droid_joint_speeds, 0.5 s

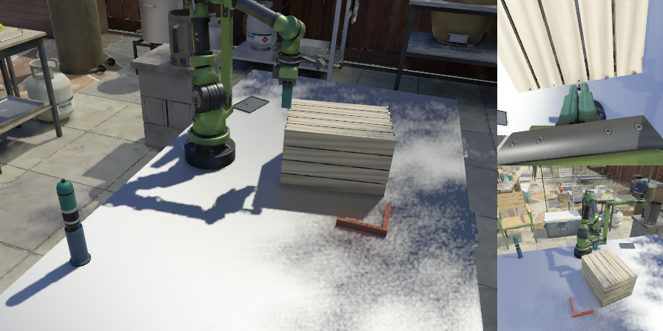R joints 36 -20 34 126 -12 84 137, 241 31 224, 1 1 -100, 19 -98 0, 6. Camera 542 -1176 745, -28 81 -51, 94 34 3

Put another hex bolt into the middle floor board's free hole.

[0.01, 0.05, 0.02, 0.01, 0.02, -0.06, 0.03, 1.00]
